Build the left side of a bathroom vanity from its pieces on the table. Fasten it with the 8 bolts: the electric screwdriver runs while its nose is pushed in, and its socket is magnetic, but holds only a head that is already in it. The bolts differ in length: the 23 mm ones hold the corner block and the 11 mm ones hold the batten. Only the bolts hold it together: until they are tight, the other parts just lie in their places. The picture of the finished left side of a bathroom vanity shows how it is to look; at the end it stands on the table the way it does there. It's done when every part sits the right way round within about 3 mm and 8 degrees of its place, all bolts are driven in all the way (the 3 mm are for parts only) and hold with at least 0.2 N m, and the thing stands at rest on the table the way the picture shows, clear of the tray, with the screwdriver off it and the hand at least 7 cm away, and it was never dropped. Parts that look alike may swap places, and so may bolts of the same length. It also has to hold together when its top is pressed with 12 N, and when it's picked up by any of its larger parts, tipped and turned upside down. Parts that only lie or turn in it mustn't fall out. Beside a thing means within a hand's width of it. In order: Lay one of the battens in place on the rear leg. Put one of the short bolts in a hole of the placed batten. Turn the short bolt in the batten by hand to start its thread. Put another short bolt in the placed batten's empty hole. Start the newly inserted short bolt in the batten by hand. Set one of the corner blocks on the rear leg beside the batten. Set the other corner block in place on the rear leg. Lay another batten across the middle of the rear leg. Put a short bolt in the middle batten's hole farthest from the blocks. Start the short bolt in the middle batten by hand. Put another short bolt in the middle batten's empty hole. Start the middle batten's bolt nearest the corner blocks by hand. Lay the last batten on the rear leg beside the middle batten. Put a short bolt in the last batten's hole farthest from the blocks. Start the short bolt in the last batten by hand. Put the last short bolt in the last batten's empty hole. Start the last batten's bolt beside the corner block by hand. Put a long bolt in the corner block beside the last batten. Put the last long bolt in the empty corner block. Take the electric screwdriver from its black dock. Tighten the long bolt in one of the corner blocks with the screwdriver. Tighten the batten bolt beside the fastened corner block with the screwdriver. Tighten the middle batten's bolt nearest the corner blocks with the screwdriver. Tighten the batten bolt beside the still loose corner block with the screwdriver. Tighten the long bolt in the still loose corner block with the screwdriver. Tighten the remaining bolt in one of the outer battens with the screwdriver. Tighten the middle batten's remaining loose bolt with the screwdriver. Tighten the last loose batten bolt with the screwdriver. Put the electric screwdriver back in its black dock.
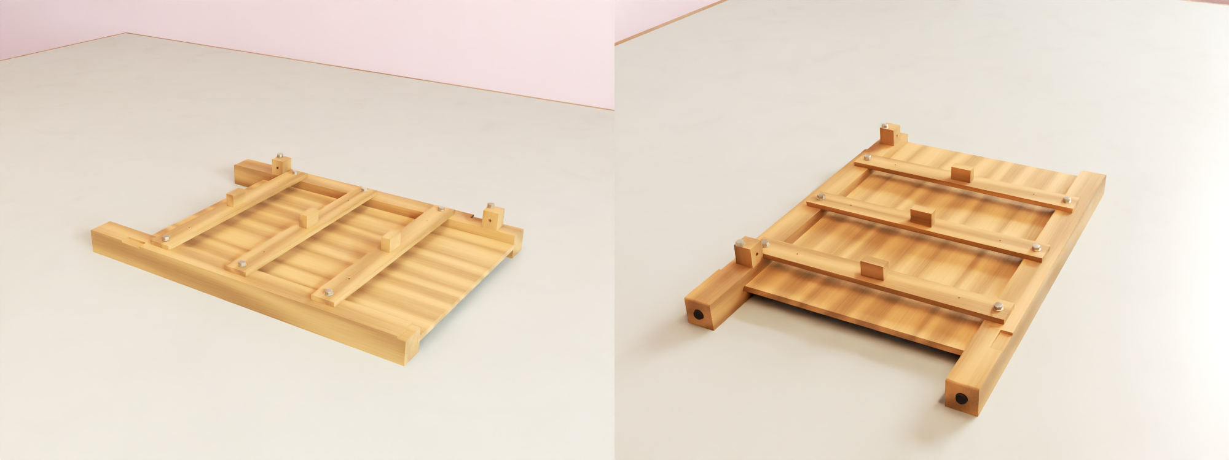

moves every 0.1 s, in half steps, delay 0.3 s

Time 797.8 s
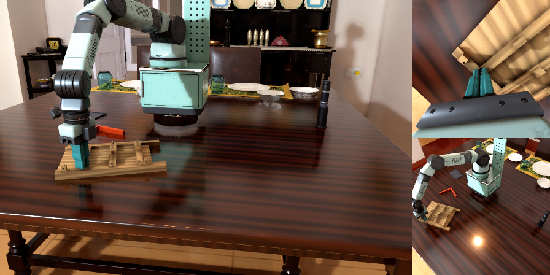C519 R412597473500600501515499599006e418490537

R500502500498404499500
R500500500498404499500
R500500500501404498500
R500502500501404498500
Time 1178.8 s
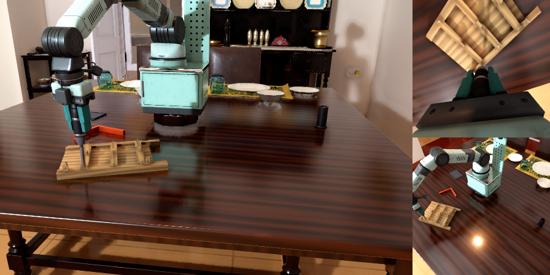C519 R413570474504599511594500465031e434473536

hold
hold
hold
hold
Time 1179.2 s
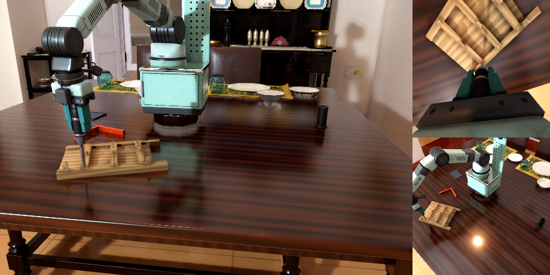C519 R413570474504599511594500465031e434473536

hold
hold
hold
hold
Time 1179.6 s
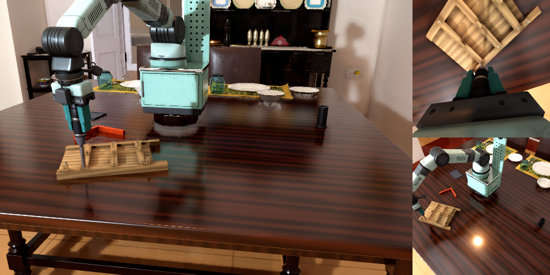C519 R413570474504599511594500465031e434473536

hold
hold
hold
hold
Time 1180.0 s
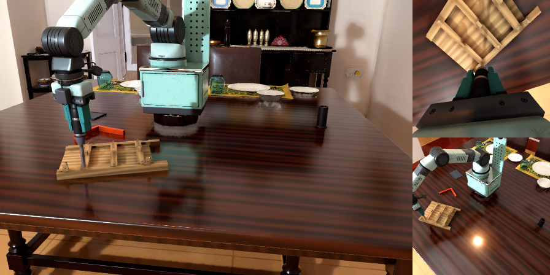C519 R413570474504599511594500465031e434473536

hold
hold
hold
hold
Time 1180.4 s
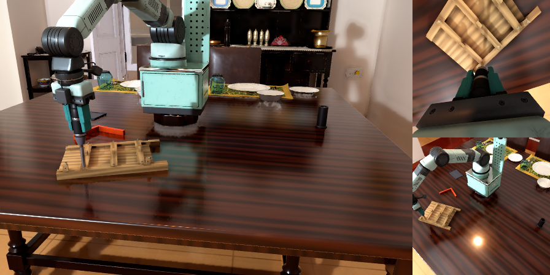C519 R413570474504599511594500465031e434473536

hold
hold
hold
hold
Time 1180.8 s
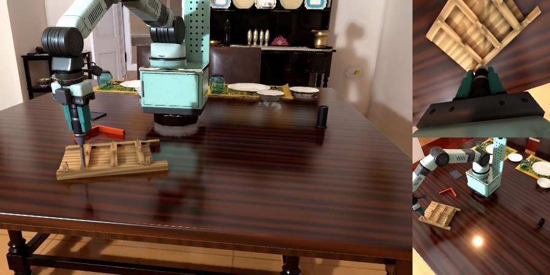C519 R413570474504599511594500465031e434473536

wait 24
R499506502
R499502502
R494500506497500493500
R483502511494500484500
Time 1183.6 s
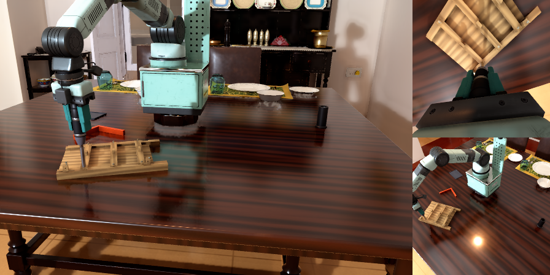C519 R413570474504599511594500465031e434473536

R475506512492500476500
R471510512490500472500
R469510513491500470500
R469512513490500472500
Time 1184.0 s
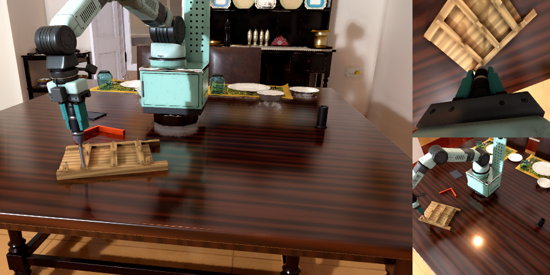C519 R410570476515599506593488465031e427473539

R475512512491500477500
R482508509494500484500
R489502505498500492500
R495494504
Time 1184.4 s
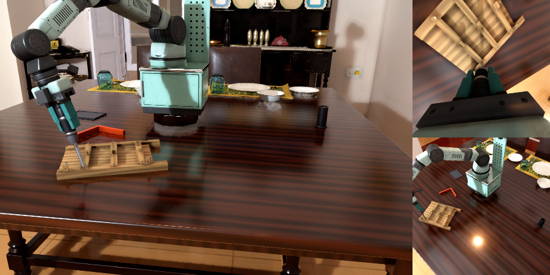C519 R404571478538592498587463468031e413478544

R500480500502500504500
R503462495504500508500
R501454481508502517500
R494458469513504528500
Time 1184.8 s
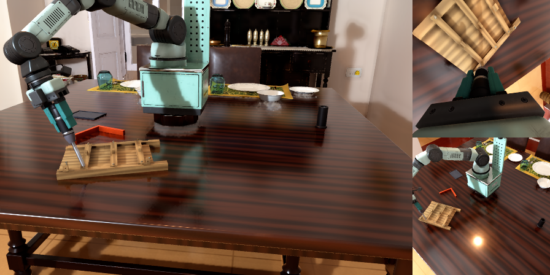C519 R403570479539592498587462467031e411478545

R491464463514504533500
R491474463513504535500
R494492469511504531500
R502512479508504524500
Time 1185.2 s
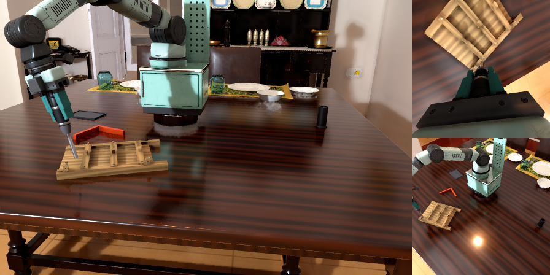C519 R402560472519598506591484463031e421477540

R503516488504502515500
hold
hold
hold
